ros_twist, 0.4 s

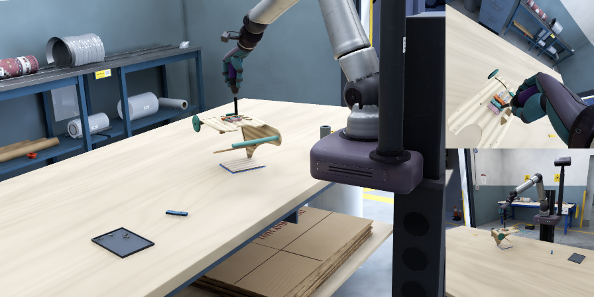R 612 -180 293, 2 -2 -100, 96 -29 2, 26, tips 14 25 124, 20 66 125, 3 66 125, -12 61 122, -28 62 109. Base. Camera -511 1321 622, 60 -75 -28, -79 -60 -6

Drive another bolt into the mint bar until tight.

twist: {linear: {x: 0.002, y: 0.001, z: -0.007}, angular: {x: 0.00, y: 0.00, z: 0.00}}
gripper: {position: 0.011}
thumb: {thumb_x: 0.000, thumb_y: 0.000, thumb_z: 0.000}
index: {index_x: 0.000, index_y: 0.000, index_z: 0.000}
middle: {middle_x: 0.000, middle_y: 0.000, middle_z: 0.000}
ring: {ring_x: 0.000, ring_y: 0.000, ring_z: 0.000}
little: {little_x: 0.000, little_y: 0.000, little_z: 0.000}
cmd_vel: {linear: {x: 0.000, y: 0.000}, angular: {z: 0.000}}
